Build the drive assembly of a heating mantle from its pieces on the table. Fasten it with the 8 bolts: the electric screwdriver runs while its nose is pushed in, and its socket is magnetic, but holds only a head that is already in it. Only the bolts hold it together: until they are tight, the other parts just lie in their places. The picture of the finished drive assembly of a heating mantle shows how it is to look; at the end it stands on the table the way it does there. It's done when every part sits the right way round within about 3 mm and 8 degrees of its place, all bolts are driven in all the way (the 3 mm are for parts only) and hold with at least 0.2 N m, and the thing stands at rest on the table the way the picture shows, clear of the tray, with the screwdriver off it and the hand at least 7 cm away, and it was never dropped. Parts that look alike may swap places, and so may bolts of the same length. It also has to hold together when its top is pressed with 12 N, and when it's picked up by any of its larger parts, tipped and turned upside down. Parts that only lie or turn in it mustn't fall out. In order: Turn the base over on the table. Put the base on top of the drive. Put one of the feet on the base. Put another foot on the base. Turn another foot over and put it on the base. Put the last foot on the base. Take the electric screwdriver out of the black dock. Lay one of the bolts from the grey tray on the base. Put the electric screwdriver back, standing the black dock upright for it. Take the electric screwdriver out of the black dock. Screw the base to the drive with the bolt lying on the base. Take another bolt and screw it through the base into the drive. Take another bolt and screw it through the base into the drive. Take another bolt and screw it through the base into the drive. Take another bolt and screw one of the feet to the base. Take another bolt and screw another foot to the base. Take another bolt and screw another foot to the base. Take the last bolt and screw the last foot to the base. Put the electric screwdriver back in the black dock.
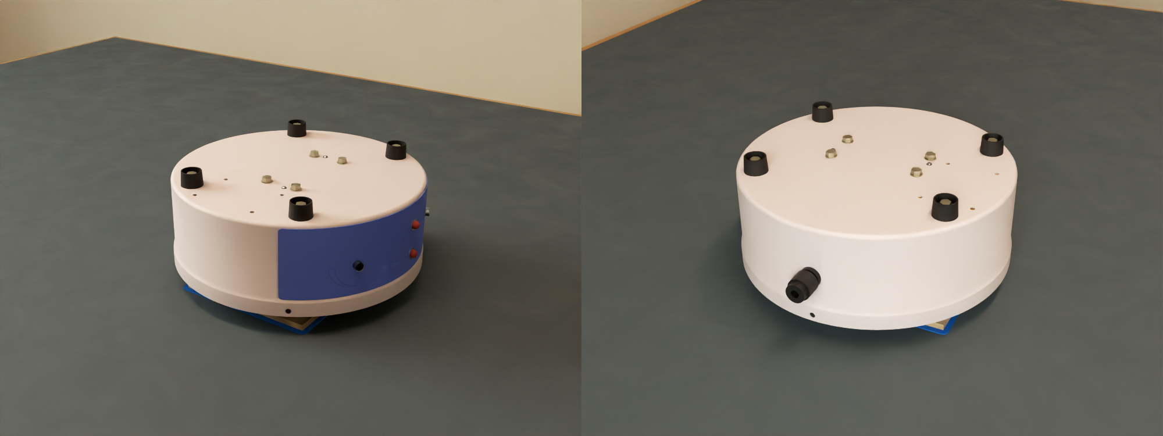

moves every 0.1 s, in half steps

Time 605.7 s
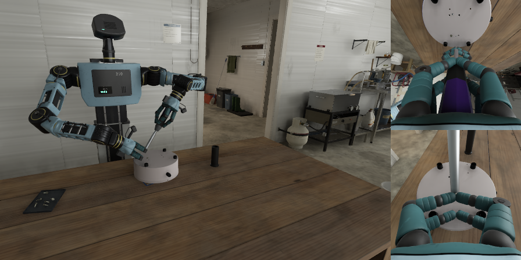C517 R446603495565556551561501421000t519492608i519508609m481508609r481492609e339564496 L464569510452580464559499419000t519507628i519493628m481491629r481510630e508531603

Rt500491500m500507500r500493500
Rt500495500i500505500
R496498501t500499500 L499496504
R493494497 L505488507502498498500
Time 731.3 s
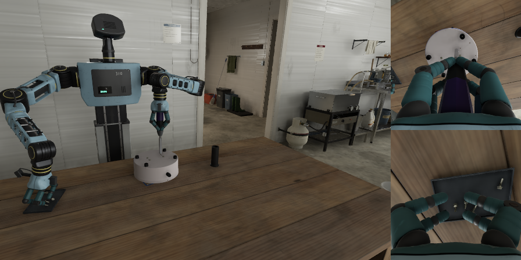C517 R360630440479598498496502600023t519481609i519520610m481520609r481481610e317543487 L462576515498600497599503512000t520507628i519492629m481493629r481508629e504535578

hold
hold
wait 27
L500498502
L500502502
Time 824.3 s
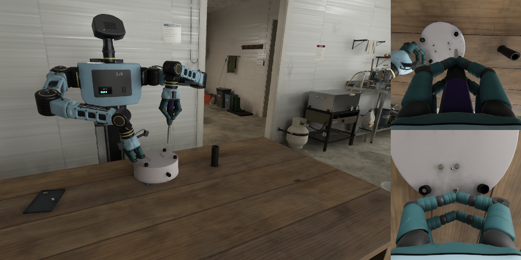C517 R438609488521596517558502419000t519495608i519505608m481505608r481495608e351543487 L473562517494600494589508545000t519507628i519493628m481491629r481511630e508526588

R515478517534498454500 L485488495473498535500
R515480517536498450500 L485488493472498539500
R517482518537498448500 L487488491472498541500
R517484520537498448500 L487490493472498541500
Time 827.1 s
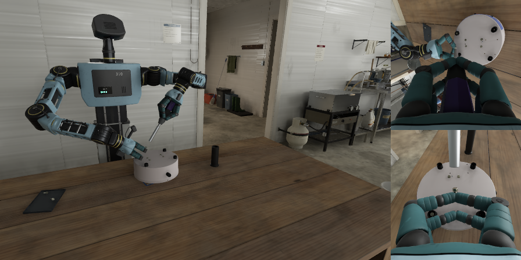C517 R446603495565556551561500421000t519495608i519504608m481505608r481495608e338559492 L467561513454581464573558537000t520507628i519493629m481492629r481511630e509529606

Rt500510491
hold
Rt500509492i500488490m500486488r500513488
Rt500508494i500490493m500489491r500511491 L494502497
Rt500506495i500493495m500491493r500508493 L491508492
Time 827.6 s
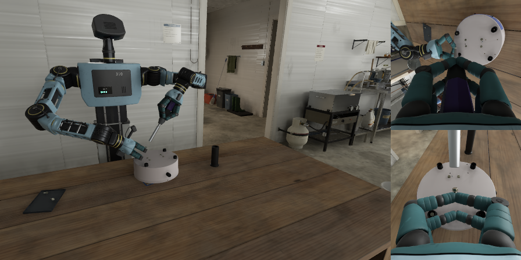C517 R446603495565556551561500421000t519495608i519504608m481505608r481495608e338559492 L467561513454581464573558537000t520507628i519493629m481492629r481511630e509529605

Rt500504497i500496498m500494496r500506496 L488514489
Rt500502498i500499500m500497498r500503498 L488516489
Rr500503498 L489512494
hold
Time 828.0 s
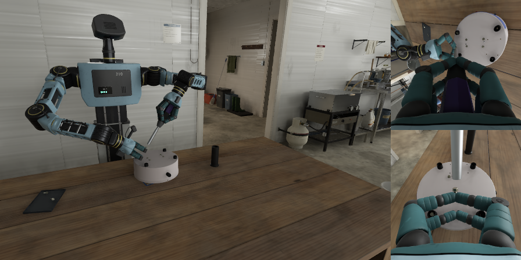C517 R446603495565556551561500421000t519495609i519505608m481506609r481494609e338559492 L466564510454581464573558537000t520507628i519493629m481492629r481511630e509530603

Rt500503497i500497499m500495497r500505497 L496498501
Rt500504497i500497498r500506496
Ri500496498m500494496
Rt500505496m500493495r500507495
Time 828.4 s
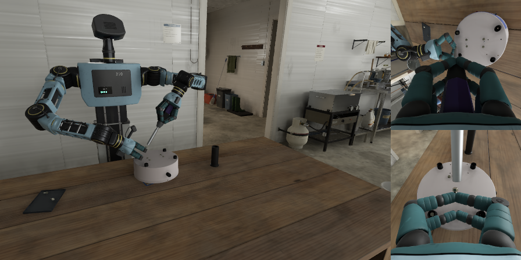C517 R446603495565556551561500421000t519495609i519505608m481506609r481494609e338559492 L465565510454581464573558537000t520507628i519493629m481492629r481511630e509530603

Ri500495497
Rm500492495r500508495
Rt500506495i500494496m500492494r500508494 L496498501
Rm500491493r500509493 L492502500
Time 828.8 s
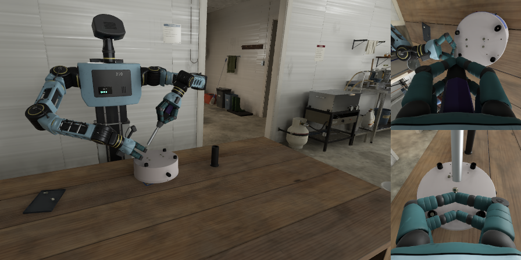C517 R446603495565556551561500421000t519495609i519505608m481506609r481495609e338559492 L465565510454581464573558537000t520507628i519493629m481492629r481511630e509530603

Ri500493496 L490508500
R496498501t500507494i500492495m500490492r500510492 L488510500
L490510498498504498500
L492506500491516494500
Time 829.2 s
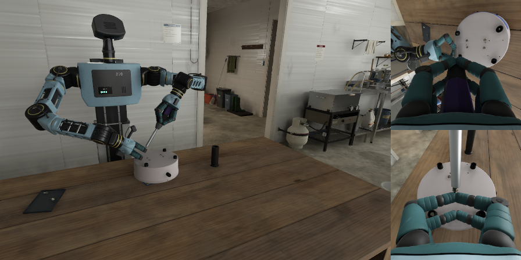C517 R445603495565556551561500421000t519495609i519504608m481505609r481495609e338559492 L464566510454581464573558537000t520507628i519493629m481492629r481511630e509531602

R498498502t500505496i500495498m500493495r500507495 L496502501484528489500
Rt500503497i500498500m500496497r500504497 L495500503479534484500
Ri500499501m500496498r500504498 L495498503479538484500
L496496501479538484500
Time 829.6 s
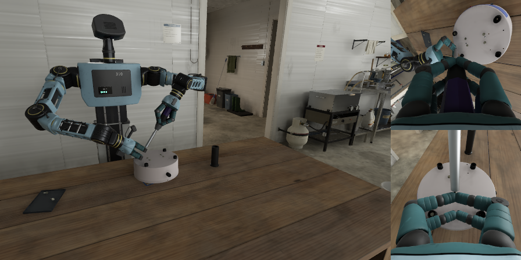C517 R446603495565556551561500421000t519495609i519504608m481506609r481494609e338559492 L464568510454581464583554516000t520507628i519493629m481492629r481511630e508532603

Ri500499500m500496497r500504497 L496496499479538484500
L496498499479538484500
L496500499477538483500
Rt500504497i500498500m500495497 L498500502477538483500
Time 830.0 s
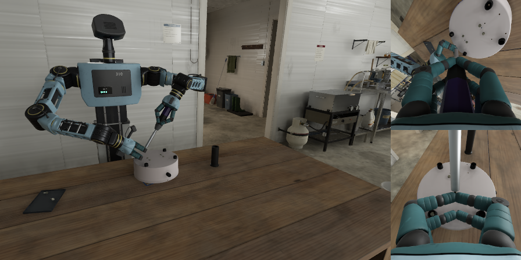C517 R445603495565556551561500421000t519495609i519505608m481506609r481494609e338559492 L464568510453581464588546488000t520507628i519493629m481492629r481511630e508532602

Rm500495496r500505496 L497500504477538483500
Rt500505496i500497499m500494495r500506495 L497500504479538484500
Rt500504496m500495496r500505496 L495498503479538484500
Rt500504497i500498500m500495497r500504497 L496498501479538484500
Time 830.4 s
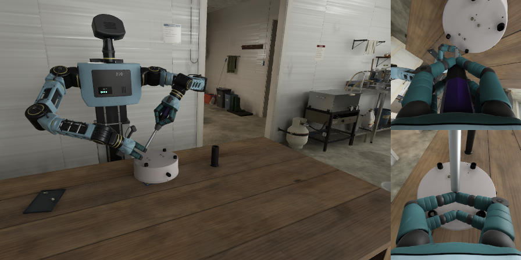C517 R445603495565556551561500421000t519495609i519505608m481506609r481495609e338559492 L464568510453581464586533462000t520506628i519493629m481492629r481511630e508533602

Rt500504496r500505496 L496498501479538484500
Ri500497499m500494496r500506496 L496498501479538484500
Rt500505495i500496498 L496498501479538484500
Rm500493495r500507495 L498498502479538484500
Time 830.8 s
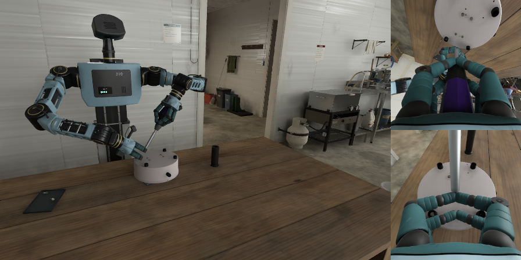C517 R445603495565556551561500421000t519495609i519505608m481506609r481494609e338559492 L464568510453581464577518439000t520506628i519493629m481492629r481511630e508533602

Rt500503497i500499501m500496498r500504498 L498498502479536484500
Rt500504496i500498500m500496497r500505497 L498498502477536483500
Rm500495496 L495498503480534486500i500521488
Rt500505496i500497499m500494496r500506496 L495498503487522491500
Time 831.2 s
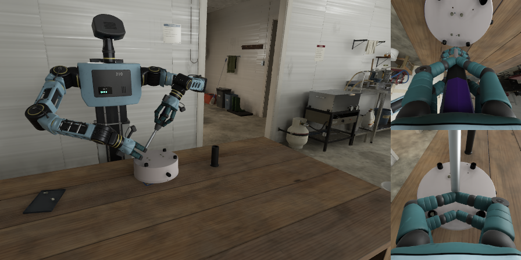C517 R445603495565556551561500421000t519495609i519505609m481506609r481494609e338559492 L464568510453581464565504424000t520506628i519493629m481492629r481510630e508533602

Rt500505495i500496498m500493495r500507495
L498498502
Rt500506494i500495497m500492494r500508494
Ri500494497 L498498502500500500500
Rt500507494m500491493r500509493
hold
Rt500507493i500493496m500490492r500510492
Rt500508493i500492495
Rt500508492m500489491r500511491
Ri500491494
Rt500509492m500488490r500512490
Rt500509491i500490493
Rm500487489r500512489
Rt500510490i500489492r500513488
Rm500487488
Ri500488491m500486487r500514487
Rt500511489
Ri500487491m500485487
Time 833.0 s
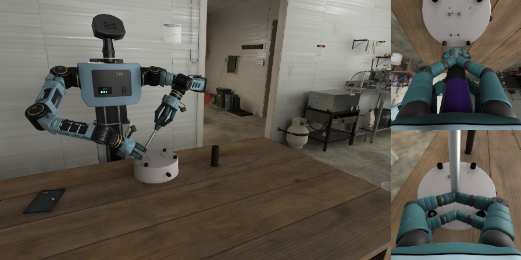C517 R445603495565556551561500421000t519495609i519505608m481505609r481495609e338559492 L464568510453580464559499419000t520506628i519493629m481492629r481510630e508533602

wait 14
Rt500508493i500492495m500490492r500510492
Rt500502498i500498499m500498498r500503498
Rt500498500i500502500m500502500r500498500
Rt500496500i500504500m500503500r500496500
Rt500493500i500507500m500506499r500494499
Rt500492501i500509501m500507500r500492500
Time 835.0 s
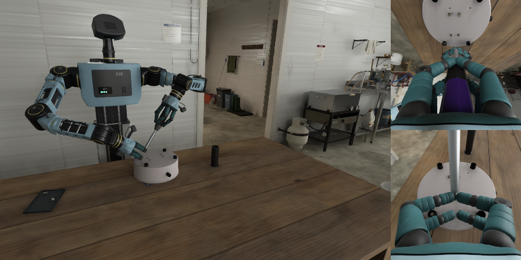C517 R445603495565556551561500421001t519491609i519508608m481509609r481491609e338559492 L464569510453580464559499419000t520506628i519493629m481492629r481510630e508534602

Rt500494500m500506500
hold
Rm500502500
hold
R496498499 L500494502
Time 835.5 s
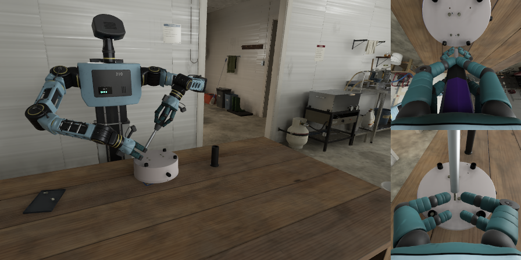C517 R445603495565556551561500421014t519485609i519515609m481515609r481485609e338559492 L464569510452580464559499419000t520506628i519493629m481492629r481510630e508534602

R493494497 L509486506502498498500
R485486493 L517476509507492497500
R478476488 L519476506517482497500
R472474484500502502500 L518480500524474494500
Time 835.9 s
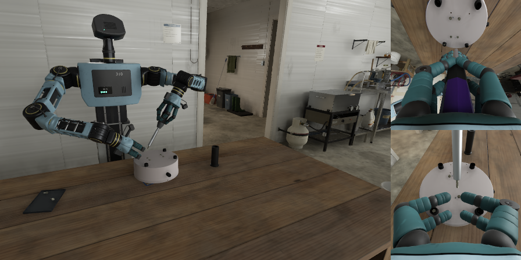C517 R444601494565556550561500421014t519485609i519515609m481515609r481485609e336558492 L466566511455582466563502422000t520506628i519493629m481492629r481510630e508532603

R465484479500504508500 L516484493528468493500
R456496475501510515500 L516486491528466493500
R438506463501516525500 L516488493528466493500
R421510454502524531500 L516488493526464493500
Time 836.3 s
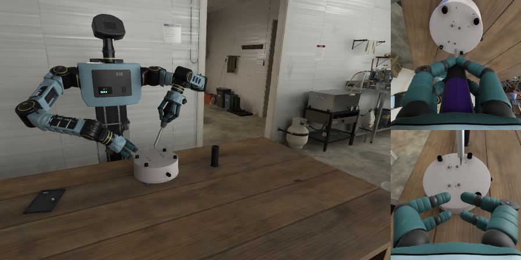C517 R435600488563563546554507416014t519485609i519515609m481515609r481485609e331555490 L471564510465590473579513440000t520506628i519493629m481492629r481510630e508532596

R407514445501528537500 L516490493526464491500
R401518444501532539500 L516492493524464490500
R397520441499534538500 L516494493525464489500
R398520439497536536500t500499500i500501500m500501500 L515494495523464488500
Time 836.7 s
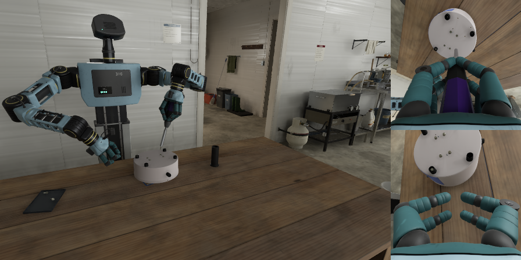C517 R417603478555576534534517407014t519485609i519515609m481515609r481485609e320549489 L474563508475595481591516461000t520506628i519493629m481492629r481510630e508530590

R400522440497536536500 L515496495521462488500
R401524442495536534500t500499500i500502500m500502500r500498500 L515498495521462488500
R405528443495536534500t500499500i500501500 L518498493519462485500
R405530445494538531500t500498500i500502500m500502500r500498500 L516500493519462485500
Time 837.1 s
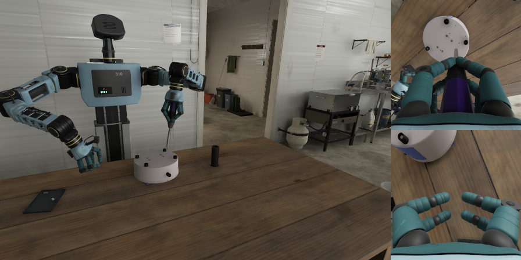C517 R401607468546586522511519403017t519484609i519516609m481516609r481484609e310545490 L477563507485598488598513482000t520506628i519493629m481493629r481510630e506529583

R407532445492538529500 L514502492517462485500
R406536447491538527500t500498500i500502500m500502500r500498500 L512508492515462485500
R405542445491538527500e474486507 L511514494511468486500
R403548442489538526500t500498500i500502500m500502500r500498500 L509520496509474487500
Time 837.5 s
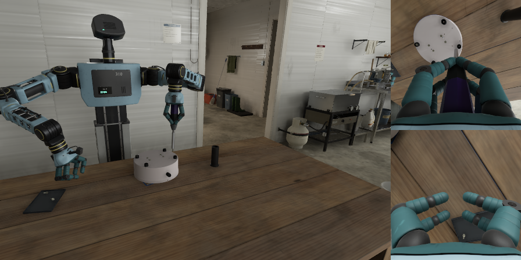C517 R382614457533594507482514403021t519481609i519518609m481518609r481482609e304542492 L480565506496600496600504508000t520506628i519493629m481493629r481510630e504528578

R406550441487540524500 L509528498
R415552447488538522500r500498500 L504528499503494496500
R432556462489530516500m500501500 L502520500
R453556479491522513500
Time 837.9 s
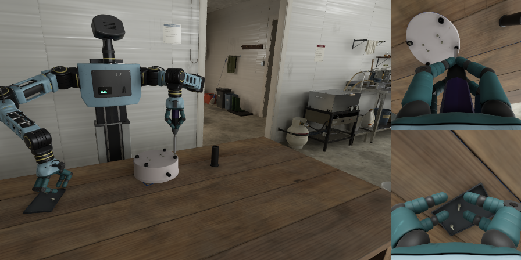C517 R368624448521598495461504408024t519480609i519520609m481520609r481480609e301542493 L481570505499600498599501512000t520506628i519493629m481493629r481510630e504530577

R475552493
R490540500
R497524504
hold
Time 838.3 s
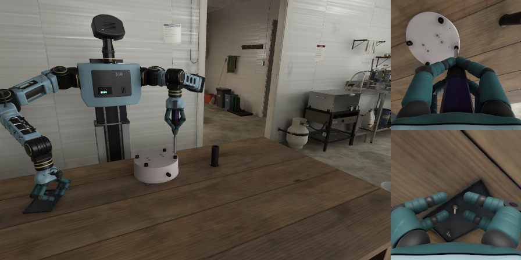C517 R366631448519598493457502410024t519480609i519520609m481520609r481480610e302545493 L481570505499600498599501512000t520506628i519493629m481493629r481510630e504530577

hold
hold
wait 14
L501498504
L501500504
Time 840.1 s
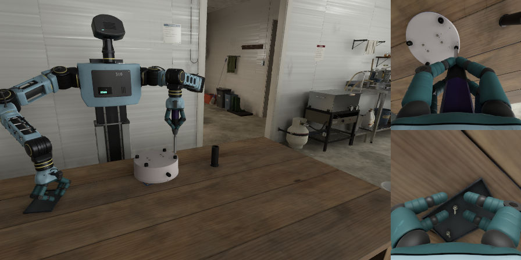C517 R366631448519598493457502410024t519480609i519520609m481520609r481480610e302545493 L481570505499600498599501512000t520506628i519493629m481493629r481510630e504530577

L501506504
L499510504
L499512504
L500510502
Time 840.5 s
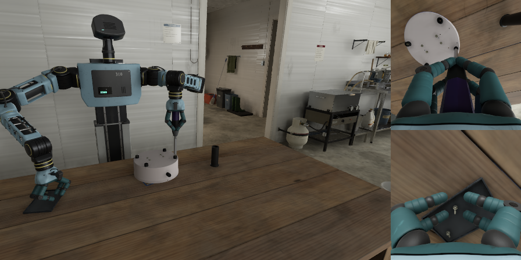C517 R366631448519598493457502410024t519480609i519520609m481520609r481480610e302545493 L481572505499600498599501512000t520506628i519493629m481493629r481510630e504531577

L500508502
L500506502
hold
L498500502
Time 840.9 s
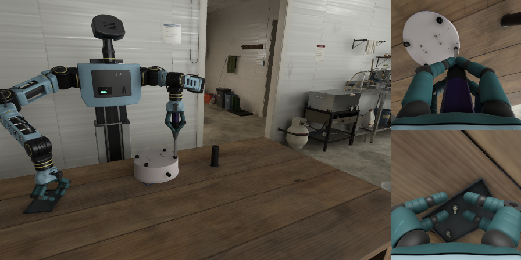C517 R366631448519598493457502410024t519480609i519520609m481520609r481480610e302545493 L481574505499600498599501512000t520506628i519493629m481493629r481510630e504531577

L498500502
hold
L499500504
hold
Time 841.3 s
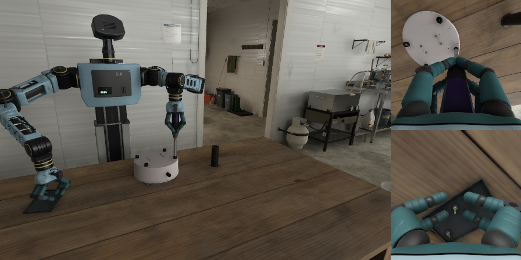C517 R366631448519598493457502410024t519480609i519520609m481520609r481480610e303545493 L481574505499600498599501512000t520506628i519493629m481493629r481510630e504531577

hold
L500498502
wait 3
Le497514495
hold
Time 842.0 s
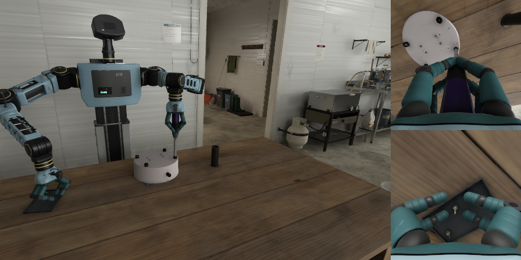C517 R366631448519598493458502409024t519480609i519520609m481520609r481480610e302545493 L481574505499600498599501512000t520506628i519493629m481493629r481510630e504532577

hold
hold
L497500504
hold
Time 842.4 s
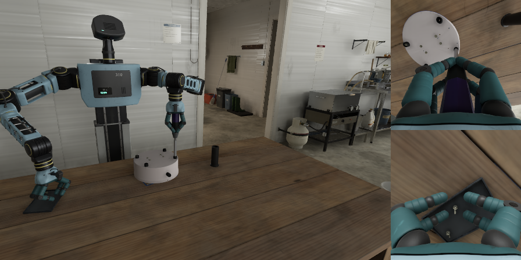C517 R366631448519598493457502410024t519480609i519520609m481520609r481480610e302545493 L481574505499600498599501512000t520506628i519493629m481493629r481510630e504533577

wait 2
L500502502
L500500502
L500500500
hold
L502498500
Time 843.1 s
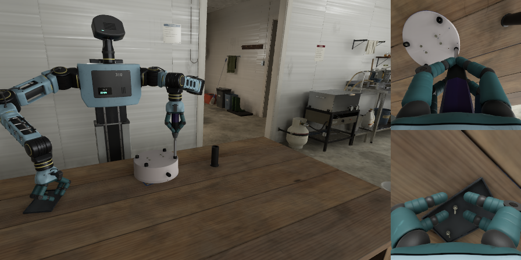C517 R366631448519598493457502410024t519480609i519520609m481520609r481480610e302545493 L481574505499600498599501512000t520506628i519493629m481493629r481510630e504533577

L499498506
L496498509
L496498509
hold
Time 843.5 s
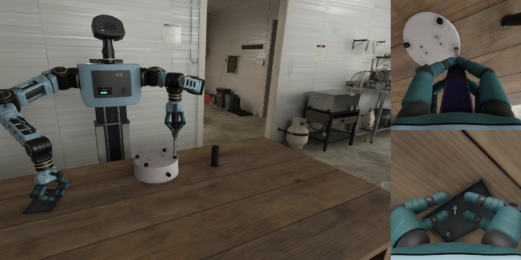C517 R366631448519598493457502409024t519480609i519520609m481520609r481480610e302545493 L481574506499600498599501512000t520506628i519493629m481493629r481510630e504533578

L498498500
L499498494
L499498494
hold
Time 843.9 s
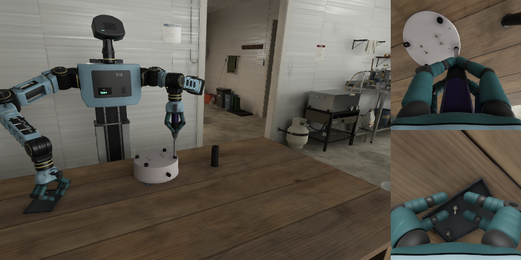C517 R366631448519598493457502410024t519480609i519520609m481520609r481480610e302545493 L481575505499600498599501512000t520506628i519493629m481493629r481510630e504533577

L501498504
L504498511
L504500511
hold
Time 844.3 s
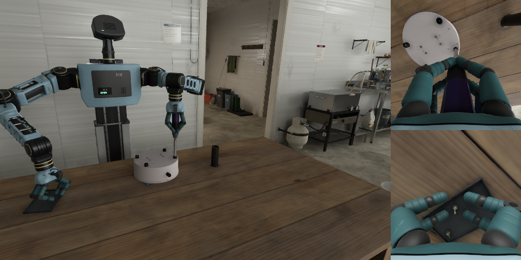C517 R366631448519598493457502410024t519480609i519520609m481520609r481480610e302545493 L481575506499600498599501512000t520506628i519493629m481493629r481510630e504533578

L496498501
L491498496
L491498494
L494500497
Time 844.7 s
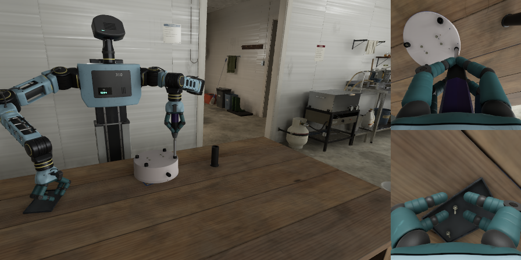C517 R366631448519598493457502410024t519480609i519520609m481520609r481480610e302545493 L480575505499600498599501512000t520506628i519493629m481493629r481510630e504533577

L504500503
L511498504
L511498504
hold
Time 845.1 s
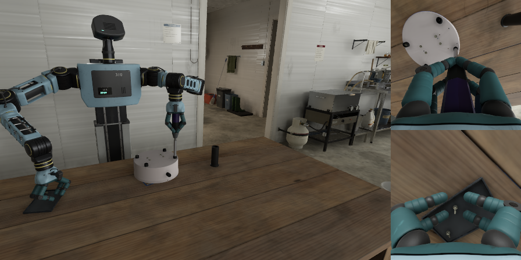C517 R366631448519598493457502410024t519480609i519520609m481520609r481480610e302545493 L481575505499600498599501512000t520506628i519493629m481493629r481510630e504533577

L495498505
L487498506
L487498506
hold
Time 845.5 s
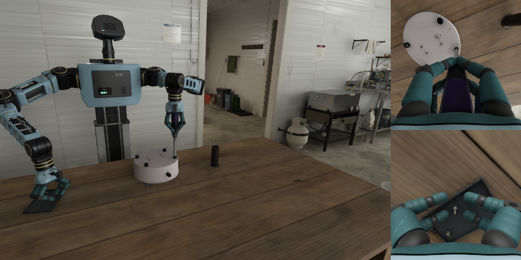C517 R366631448519598493457502410024t519480609i519520609m481520609r481480610e302545493 L480575506499600498599501512000t520506628i519493629m481493629r481510630e504533577

L500500502
L504500499
L504498499
hold
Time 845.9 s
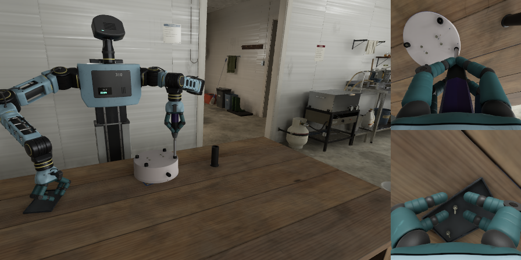C517 R366631448519598493457502410024t519480609i519520609m481520609r481480610e302545493 L480575505499600498599501512000t520506628i519493629m481493629r481510630e504533577

hold
hold
hold
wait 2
Le491534494
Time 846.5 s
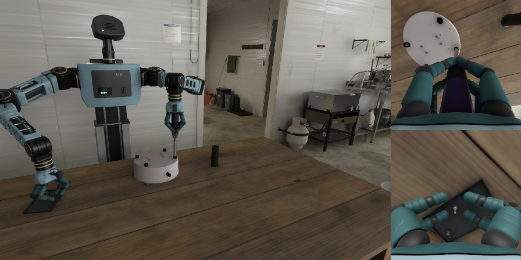C517 R366631448519598493457502410024t519480609i519520609m481520609r481480610e302545493 L481575505499600498599501512000t520506628i519493629m481493629r481510630e504533577

hold
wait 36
L500500502
L500502502
L500504502
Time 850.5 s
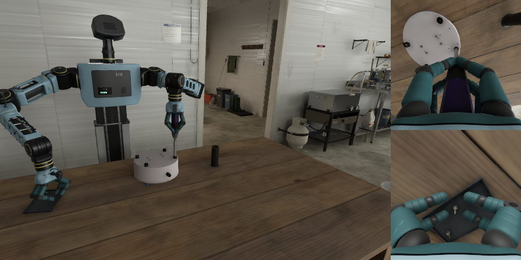C517 R366631448519598493457502410024t519480609i519520609m481520609r481480610e302545493 L481575505499600498599501512000t520506628i519493629m481493629r481510630e503538576

hold
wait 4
Rt500502500i500497500m500497500r500503500
R498504502500504500500t500505500i500495500m500495500r500505500 L502506502
R497514504500508500500i500495500m500495500r500505500
